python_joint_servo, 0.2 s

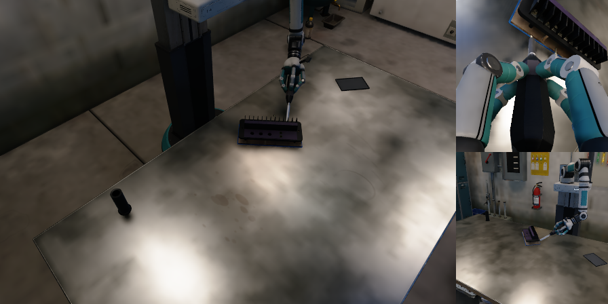R joints -37 70 101 -82 59 -83, 538 92 94, 47 -71 -53, -88 -41 -25, 26, tips 0 -20 145, 19 -6 145, 12 18 146, -13 18 146, -21 -6 146. Torso joints 832. Base. Camera 1103 -917 973, -45 46 -76, 73 69 -1
arm.servo_j([-0.642, 1.227, 1.761, -1.425, 1.028, -1.455])
arm.gripper.move(0.026)
arm.move_thumb(0.000, -0.020, 0.145)
arm.move_index(0.019, -0.006, 0.145)
arm.move_middle(0.012, 0.018, 0.146)
arm.move_ring(-0.013, 0.018, 0.146)
arm.move_little(-0.021, -0.006, 0.146)
torso.move(0.832)
base.move(0.000, 0.000, 0.000)

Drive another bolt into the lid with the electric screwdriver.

arm.servo_j([-0.630, 1.200, 1.783, -1.429, 0.997, -1.461])
arm.gripper.move(0.011)
arm.move_thumb(-0.003, 0.004, 0.129)
arm.move_index(-0.013, 0.002, 0.121)
arm.move_middle(-0.019, -0.012, 0.110)
arm.move_ring(0.012, -0.016, 0.112)
arm.move_little(0.015, 0.012, 0.115)
